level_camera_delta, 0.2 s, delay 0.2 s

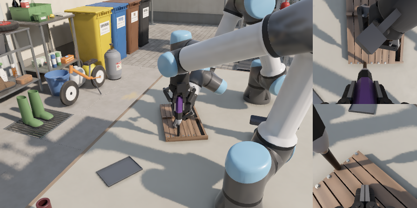R 84 642 1030, -42 77 -47, -75 -1 67, 0. L 84 511 956, 0 100 3, 100 -1 7, 27. Camera 1454, -1 47 88, 100 2 0

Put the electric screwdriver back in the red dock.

R500519501502501497500 L501506499500500499491
